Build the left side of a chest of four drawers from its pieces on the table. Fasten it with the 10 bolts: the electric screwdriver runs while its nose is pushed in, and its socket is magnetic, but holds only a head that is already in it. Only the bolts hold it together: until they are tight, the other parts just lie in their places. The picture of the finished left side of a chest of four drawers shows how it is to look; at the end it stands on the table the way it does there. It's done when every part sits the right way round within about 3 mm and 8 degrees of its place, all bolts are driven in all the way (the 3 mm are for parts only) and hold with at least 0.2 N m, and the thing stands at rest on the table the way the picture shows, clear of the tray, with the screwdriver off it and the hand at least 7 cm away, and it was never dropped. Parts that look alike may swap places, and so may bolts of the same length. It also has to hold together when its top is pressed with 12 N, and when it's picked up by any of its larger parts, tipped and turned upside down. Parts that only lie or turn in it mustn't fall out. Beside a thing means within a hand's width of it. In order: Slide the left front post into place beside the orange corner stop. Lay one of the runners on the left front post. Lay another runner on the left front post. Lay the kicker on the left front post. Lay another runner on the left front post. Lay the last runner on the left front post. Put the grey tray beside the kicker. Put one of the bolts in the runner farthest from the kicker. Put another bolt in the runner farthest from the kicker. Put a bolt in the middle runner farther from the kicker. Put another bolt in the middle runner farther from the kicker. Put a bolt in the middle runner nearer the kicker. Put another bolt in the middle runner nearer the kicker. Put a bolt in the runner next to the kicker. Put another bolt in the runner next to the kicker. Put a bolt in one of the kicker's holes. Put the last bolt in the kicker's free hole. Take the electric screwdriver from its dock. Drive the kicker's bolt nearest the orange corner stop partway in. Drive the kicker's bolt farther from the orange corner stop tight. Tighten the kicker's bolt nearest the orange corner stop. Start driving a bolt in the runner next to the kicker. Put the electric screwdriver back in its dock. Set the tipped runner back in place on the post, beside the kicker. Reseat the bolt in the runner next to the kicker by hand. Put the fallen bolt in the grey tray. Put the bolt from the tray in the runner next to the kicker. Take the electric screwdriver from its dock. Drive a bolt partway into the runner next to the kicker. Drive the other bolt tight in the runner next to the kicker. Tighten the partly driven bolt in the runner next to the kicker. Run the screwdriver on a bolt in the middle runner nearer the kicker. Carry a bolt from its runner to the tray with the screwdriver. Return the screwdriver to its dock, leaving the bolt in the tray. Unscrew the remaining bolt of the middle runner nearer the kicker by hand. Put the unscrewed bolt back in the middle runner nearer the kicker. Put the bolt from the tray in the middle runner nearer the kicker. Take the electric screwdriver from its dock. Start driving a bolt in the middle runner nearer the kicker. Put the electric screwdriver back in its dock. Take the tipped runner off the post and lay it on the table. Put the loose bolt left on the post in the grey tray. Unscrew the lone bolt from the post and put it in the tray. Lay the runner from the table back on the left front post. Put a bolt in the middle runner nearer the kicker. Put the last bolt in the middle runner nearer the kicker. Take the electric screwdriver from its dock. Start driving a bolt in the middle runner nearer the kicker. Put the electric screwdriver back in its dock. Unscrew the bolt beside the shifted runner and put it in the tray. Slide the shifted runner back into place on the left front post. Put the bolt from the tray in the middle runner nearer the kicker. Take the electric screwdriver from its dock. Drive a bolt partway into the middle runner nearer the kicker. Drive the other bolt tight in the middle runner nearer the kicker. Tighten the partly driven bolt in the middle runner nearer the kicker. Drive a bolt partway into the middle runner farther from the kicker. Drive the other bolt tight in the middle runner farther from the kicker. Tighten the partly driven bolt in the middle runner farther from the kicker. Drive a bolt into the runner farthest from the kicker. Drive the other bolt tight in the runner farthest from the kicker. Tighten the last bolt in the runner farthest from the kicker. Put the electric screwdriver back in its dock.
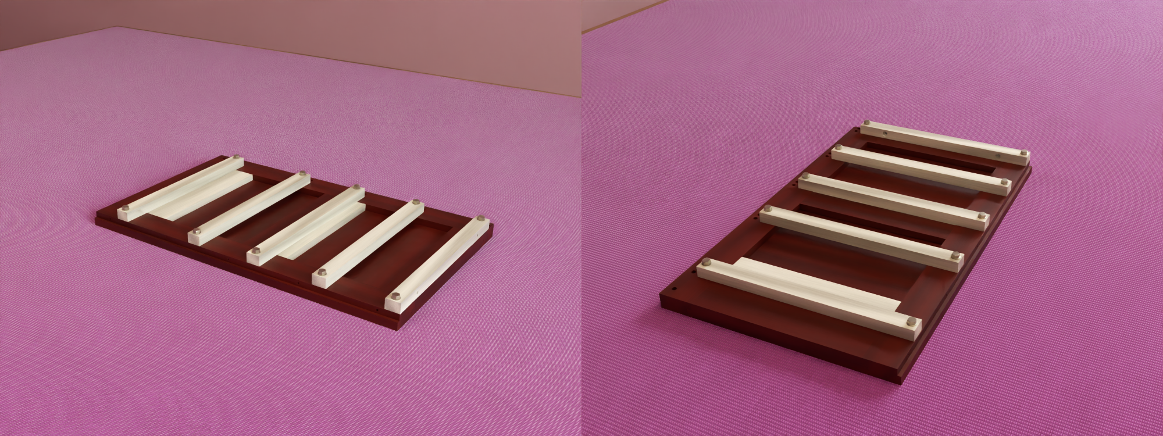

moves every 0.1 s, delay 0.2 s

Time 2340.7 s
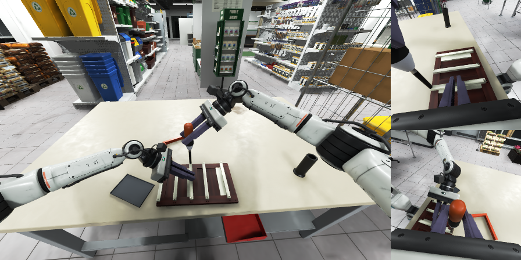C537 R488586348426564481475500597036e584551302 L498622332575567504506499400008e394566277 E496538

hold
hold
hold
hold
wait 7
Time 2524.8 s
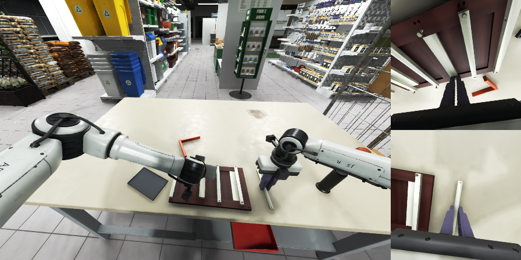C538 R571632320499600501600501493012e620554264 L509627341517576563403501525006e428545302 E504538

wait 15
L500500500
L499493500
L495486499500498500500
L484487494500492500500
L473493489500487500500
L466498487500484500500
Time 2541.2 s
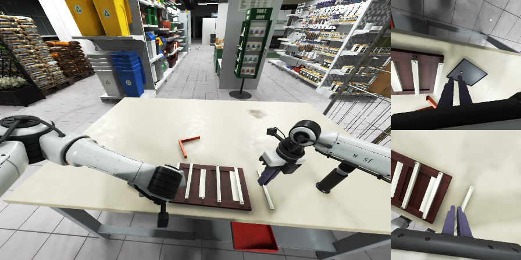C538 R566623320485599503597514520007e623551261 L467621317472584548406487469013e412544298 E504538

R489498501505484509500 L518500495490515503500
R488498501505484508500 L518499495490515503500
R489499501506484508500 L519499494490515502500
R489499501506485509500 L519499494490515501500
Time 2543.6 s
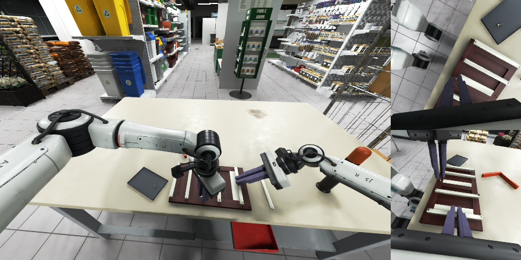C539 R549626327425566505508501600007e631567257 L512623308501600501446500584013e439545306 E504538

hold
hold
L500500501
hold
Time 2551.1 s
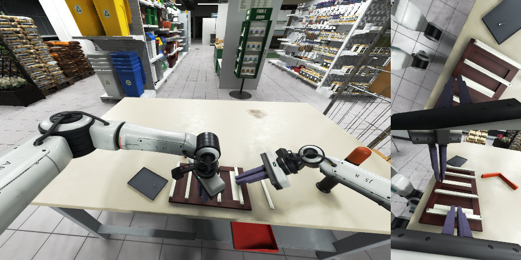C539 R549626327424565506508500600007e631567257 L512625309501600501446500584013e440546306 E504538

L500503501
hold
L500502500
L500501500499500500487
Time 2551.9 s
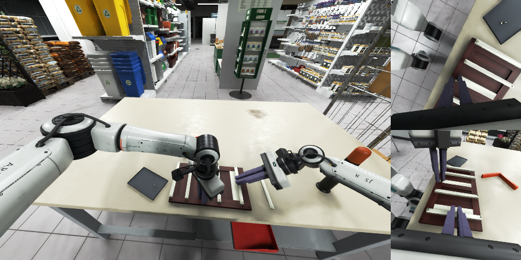C539 R549626327424565506508500600007e631567257 L512627309501600500446501584013e440547306 E504538

hold
hold
hold
hold
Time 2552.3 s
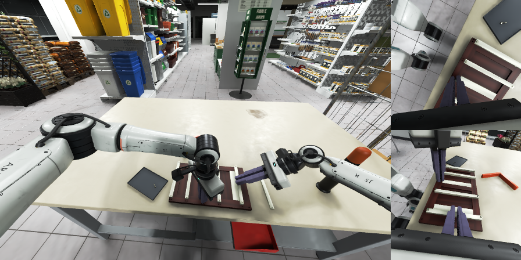C539 R549626327424565506508500600007e631567257 L512627309501600500446501584006e440547306 E504538

hold
hold
hold
hold
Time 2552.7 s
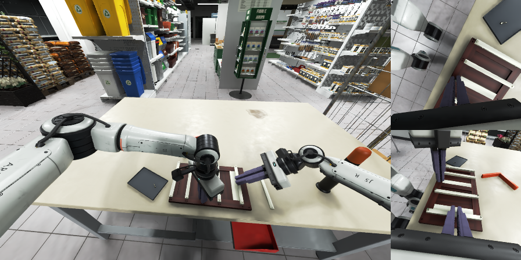C539 R549626327424565506508500600007e631567257 L512627309501600500446501584006e440547306 E504538

hold
hold
L501500501500489500500
L501500501500468500500
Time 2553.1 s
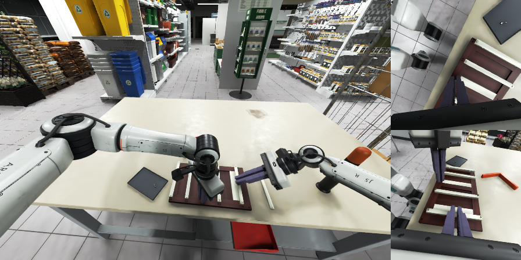C539 R549626327424565506508500600007e631567257 L512627309501600500446501584006e440547306 E504538

L501500501500454500500
L501500501501450500500
L500500500501450499500
L500500500500450499500
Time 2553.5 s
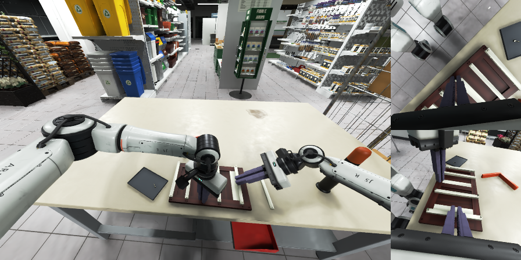C539 R549626327424565506508500600007e631567257 L513627308501600500417500556006e440548306 E504538

L500500500499449500500
L500500500499449500500
L500500500500450500500
L500500500500450500500
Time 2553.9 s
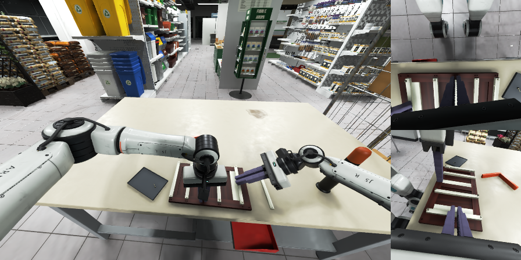C539 R549626327424565506508500600007e631567257 L514627309500600501401500483006e439550306 E504538

L500500500500449500500
L500500500500449500500
L500500500500449500500
L500500500499449500500
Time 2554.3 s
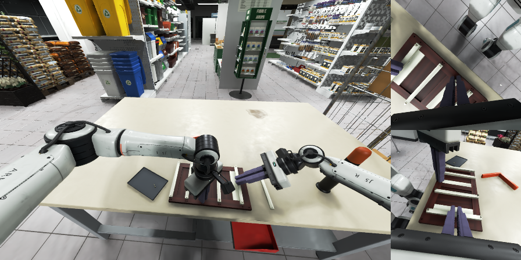C539 R549626327424565506508500600007e631567257 L515627310499600501441500419006e439553305 E504538

L500500500499450500500
L500500500500450500500
L500500500500449500500
L500500500500449500500
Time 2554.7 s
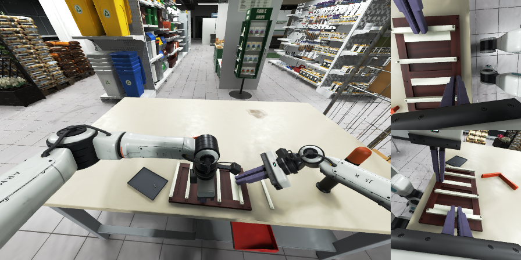C539 R549626327424565506508500600007e631567257 L515627311499600500513500401006e438555305 E504538

L500500500500450500500
L500500500500450500500e501504499
L500500500499449500500
L501500500499449500500
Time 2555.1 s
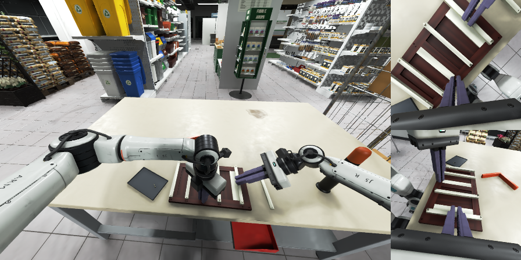C539 R549626327424565506508500600007e631567257 L513627312499600499578500437006e438558304 E504538

L501500500500449500500
L501500500500450500500
L501500500500450500500
L501500500500449500500
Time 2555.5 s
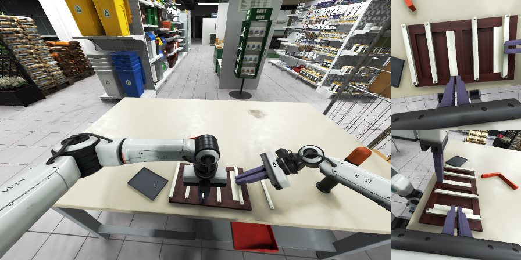C539 R549627327424565506508500600007e631567257 L512627312500600499600500509006e438561303 E504538

L501500500500461500500
L501500500499481499500
hold
hold
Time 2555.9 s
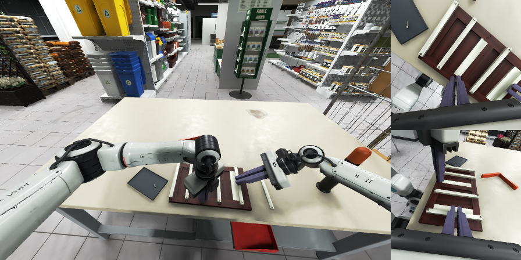C539 R549627327424565506508500600007e631567257 L511627311500600499571501571006e439565302 E504538

hold
hold
hold
hold
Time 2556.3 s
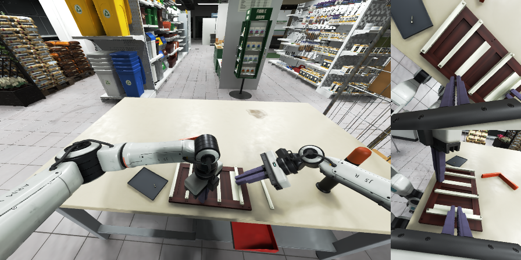C539 R549627327424565506508500600007e631567257 L511627311501600498567501574006e439565302 E504538

hold
hold
hold
hold
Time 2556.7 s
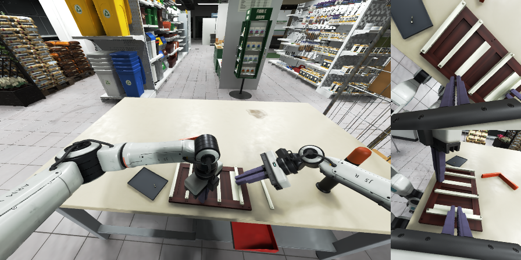C539 R549627327424565506508500600007e631567257 L511627311501600498567501574006e439565302 E504538

hold
hold
hold
hold
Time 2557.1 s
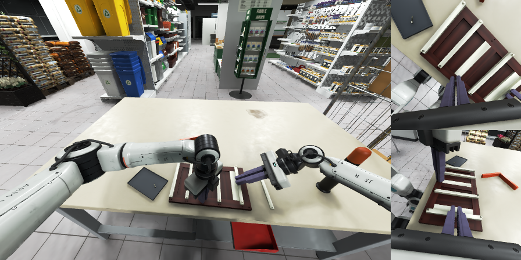C539 R549627327424565506508500600007e631567257 L511627311501600498567501574006e439565302 E504538

hold
hold
hold
hold
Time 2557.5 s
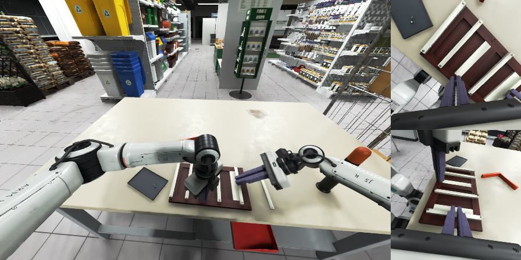C539 R549627327424565506508500600007e631567257 L511627311501600498567501574006e439565302 E504538

hold
hold
hold
hold
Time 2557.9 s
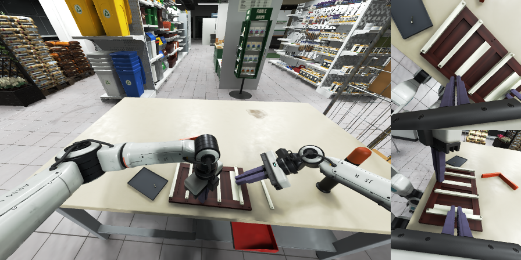C539 R549627327424565506508500600007e631567257 L511627311501600498567501574006e439565302 E504538

hold
hold
hold
hold
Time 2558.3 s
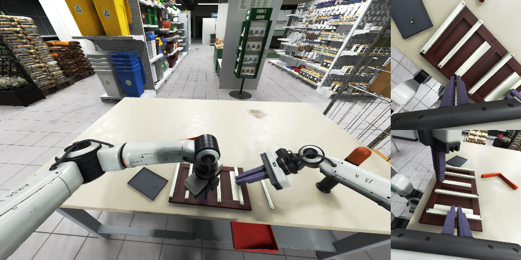C539 R549627327424565506508500600007e631567257 L511627311501600498567501574006e439565302 E504538

hold
hold
hold
hold
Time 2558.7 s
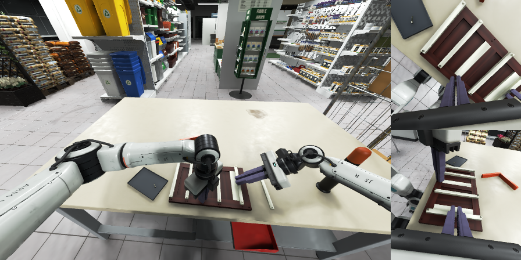C539 R549627327424565506508500600007e631567257 L511627311501600498567501574006e439565302 E504538

hold
hold
hold
hold
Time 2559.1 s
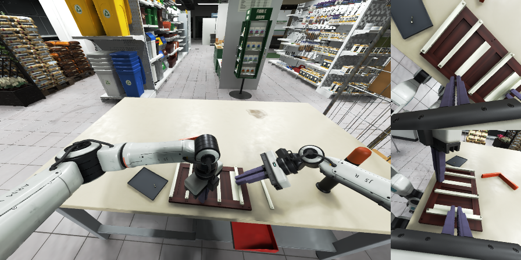C539 R549627327424565506508500600007e631567257 L511627311501600498567501574006e439565302 E504538

hold
hold
hold
hold
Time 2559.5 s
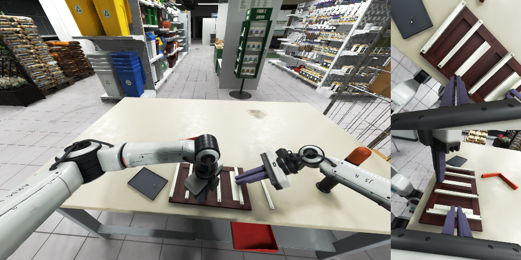C539 R549627327424565506508500600007e631567257 L511627311501600498567501574006e439565302 E504538

hold
hold
hold
hold
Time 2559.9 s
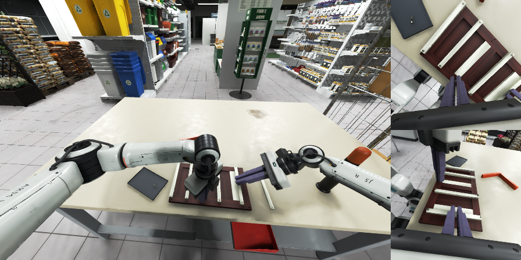C539 R549627327424565506508500600007e631567257 L511627311501600498567501574006e439565302 E504538

hold
hold
hold
hold
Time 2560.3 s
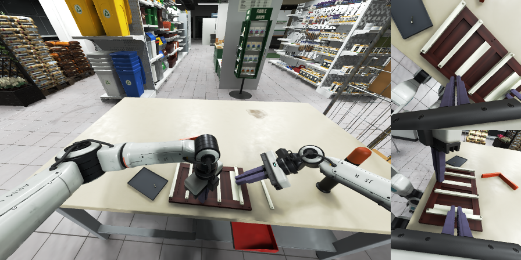C539 R549627327424565506508500600007e631567257 L511627311501600498567501574006e439565302 E504538

hold
hold
hold
hold
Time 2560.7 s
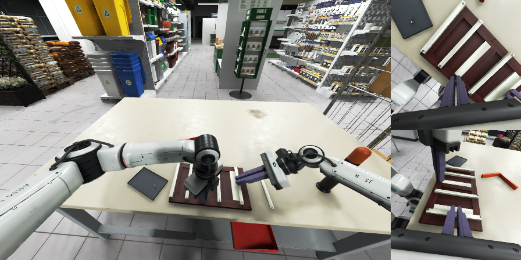C539 R549627327424565506508500600007e631567257 L511627311501600498567501574006e439565302 E504538

hold
hold
hold
hold
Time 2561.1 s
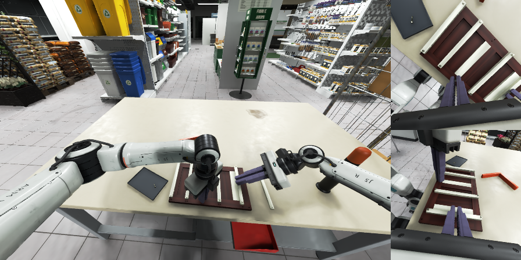C539 R549627327424565506508500600007e631567257 L511627311501600498567501574006e439565302 E504538

hold
hold
hold
hold
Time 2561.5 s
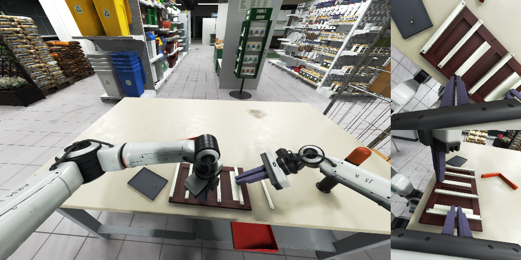C539 R549627327424565506508500600007e631567257 L511627311501600498567501574006e439565302 E504538

hold
L501501500500500500514
L501501500500500500508
hold
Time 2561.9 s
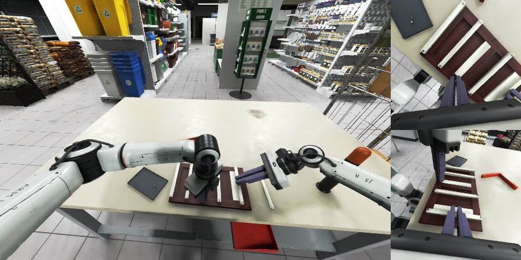C539 R549627327424565506508500600007e631567257 L511627311501600498567501574006e439565302 E504538

hold
hold
hold
L499500501500508500500
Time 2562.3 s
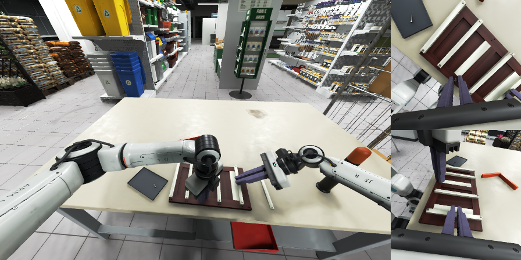C539 R549627327424565506508500600007e631567257 L512627310501600498567501574014e439565302 E504538

L500500501500528500500
L500500501500544500500
L500500500500550500500
L500500500500551500500
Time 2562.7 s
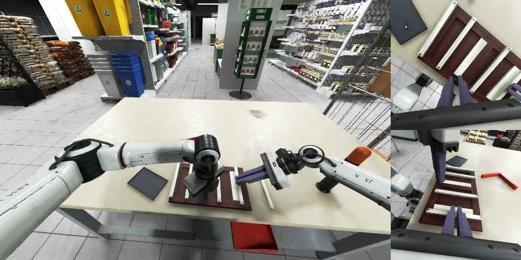C539 R549627327424565506508500600007e631567257 L512627311501600498580500560014e439564303 E504538

L500500500500551500500
L501500501500550500500
L500501501500550500500
L500500501500551500500
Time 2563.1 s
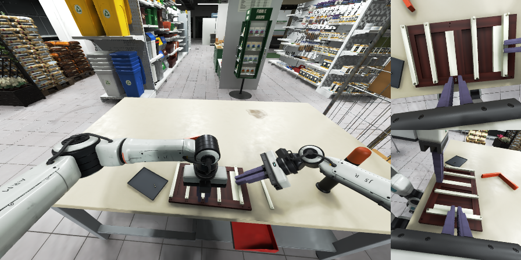C539 R549627327424565506508500600007e631567257 L513627312500600499599500489014e439560304 E504538

L500500500499551500500
L500500500499550500500
L500500501500550500500
L500501500500551500500
